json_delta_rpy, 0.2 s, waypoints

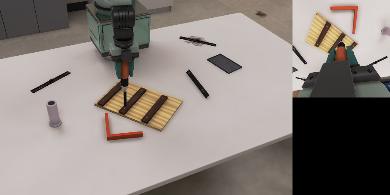R 454 -151 199, 0 1 -100, -11 -99 -1, 35. Camera 1382 -508 884, -70 34 -63, 42 91 2

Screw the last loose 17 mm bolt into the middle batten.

{"arm": {"position": {"x": -1.4, "y": 0.2, "z": -1.0}, "grip": 0.00}}
